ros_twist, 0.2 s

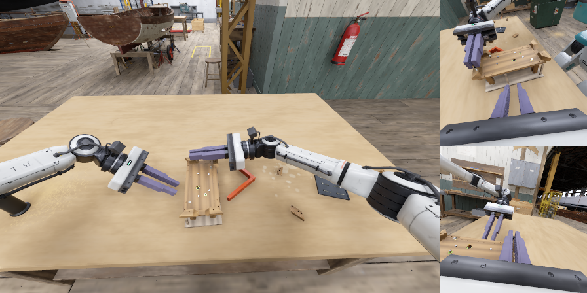R 525 76 869, 0 99 -10, 100 0 2, 6. L 441 141 803, -7 -76 -64, -100 9 0, 20. Base. Camera 153 -3 1253, 73 -2 -68, -3 -100 0

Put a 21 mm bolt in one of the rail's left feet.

right_twist: {linear: {x: 0.000, y: -0.003, z: -0.006}, angular: {x: 0.00, y: 0.00, z: 0.00}}
right_gripper: {position: 0.000}
left_twist: {linear: {x: 0.000, y: 0.000, z: 0.000}, angular: {x: 0.00, y: 0.00, z: 0.00}}
left_gripper: {position: 0.020}
cmd_vel: {linear: {x: 0.000, y: 0.000}, angular: {z: 0.00}}
